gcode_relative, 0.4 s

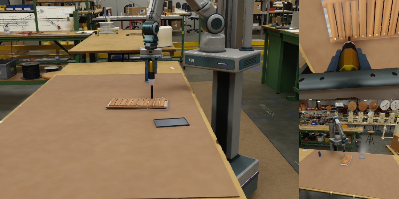R 452 -132 171, 0 0 -100, 58 -81 0, 33. Base. Camera 1824 1027 547, -73 -62 -28, -65 76 -2

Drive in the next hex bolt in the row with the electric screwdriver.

G91 G1 X-0.1 Y0.0 Z12.3 A0.0 B0.0 C0.0 S23.3
